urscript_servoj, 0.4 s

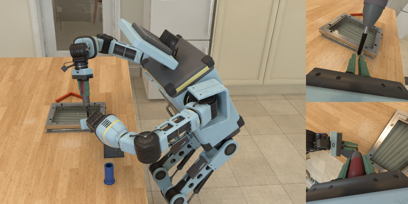R joints 137 43 -86 100 -67 84 35, 512 -147 238, 0 34 -94, 41 -86 -31, 34. L joints 111 25 -89 96 -73 37 -34, 512 -86 98, -1 -82 -57, -100 1 0, 10. Torso joints 328. Base. Camera 808 1388 1043, -35 -81 -48, -93 38 4
servoj([2.3826, 0.7547, -1.5023, 1.7494, -1.1678, 1.4736, 0.6134]) # right
rq_move(175) # right
servoj([1.9340, 0.4342, -1.5523, 1.6703, -1.2799, 0.6402, -0.5967]) # left
rq_move(233) # left
set_torso([0.328])
set_base([0.000, 0.000, 0.0000])

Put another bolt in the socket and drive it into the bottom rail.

servoj([2.4130, 0.7625, -1.4896, 1.7476, -1.1528, 1.5159, 0.6173]) # right
rq_move(198) # right
servoj([1.9591, 0.4401, -1.5755, 1.6912, -1.2984, 0.6423, -0.5315]) # left
rq_move(232) # left
